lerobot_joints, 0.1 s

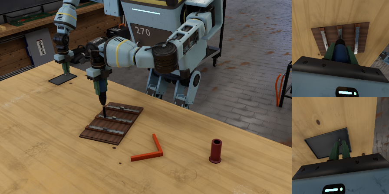R joints 19 101 -54 107 -95 36 105, 235 -571 34, 0 0 -100, -100 3 0, 11. L joints 93 9 -86 90 76 -91 -9, 442 -25 166, 0 -1 -100, -100 0 0, 35. Torso joints 472. Base. Camera 1262 930 836, -66 -56 -50, -63 78 -3
{"right_j1.pos": 18.6, "right_j2.pos": 101.2, "right_j3.pos": -54.5, "right_j4.pos": 107.1, "right_j5.pos": -94.6, "right_j6.pos": 35.9, "right_j7.pos": 105.2, "right_grip.pos": 10, "left_j1.pos": 93.4, "left_j2.pos": 9.1, "left_j3.pos": -86.0, "left_j4.pos": 90.3, "left_j5.pos": 75.9, "left_j6.pos": -91.3, "left_j7.pos": -9.5, "left_grip.pos": 32, "t1.pos": 472.2, "forward.pos": 0.0, "left.pos": 0.0, "turn_left.pos": 0.0}

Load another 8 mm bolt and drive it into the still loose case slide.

{"right_j1.pos": 18.6, "right_j2.pos": 101.2, "right_j3.pos": -54.5, "right_j4.pos": 107.1, "right_j5.pos": -94.6, "right_j6.pos": 35.9, "right_j7.pos": 105.2, "right_grip.pos": 8, "left_j1.pos": 93.5, "left_j2.pos": 9.1, "left_j3.pos": -85.9, "left_j4.pos": 90.4, "left_j5.pos": 75.9, "left_j6.pos": -91.4, "left_j7.pos": -9.5, "left_grip.pos": 0, "t1.pos": 472.2, "forward.pos": 0.0, "left.pos": 0.0, "turn_left.pos": 0.0}
